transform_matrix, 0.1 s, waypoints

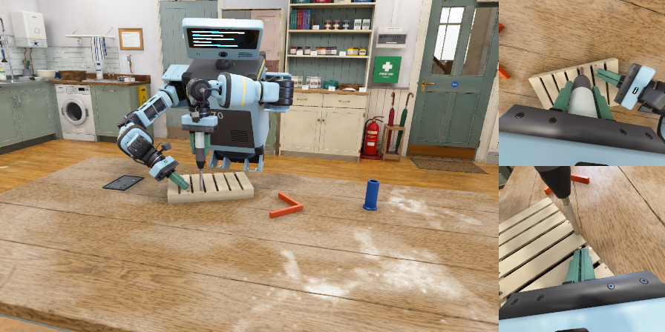R 598 9 55, -1 79 -61, 100 1 0, 2. L 596 71 188, 0 -1 -100, 1 -100 1, 35. Base. Camera 1623 489 491, -93 -22 -31, -24 97 2
right matrix: -0.009 1.000 -0.007 0.598 0.614 0.012 0.790 0.009 0.790 0.003 -0.614 0.055; gripper: 0.002
left matrix: 1.000 0.006 -0.004 0.596 0.006 -1.000 -0.007 0.071 -0.004 0.007 -1.000 0.188; gripper: 0.035
base: 0.000 0.000 0.000

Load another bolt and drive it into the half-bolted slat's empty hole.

right matrix: -0.007 1.000 -0.011 0.597 0.617 0.013 0.787 0.008 0.787 -0.001 -0.617 0.052; gripper: 0.000
left matrix: 1.000 0.004 -0.006 0.596 0.004 -1.000 -0.012 0.072 -0.006 0.012 -1.000 0.185; gripper: 0.025
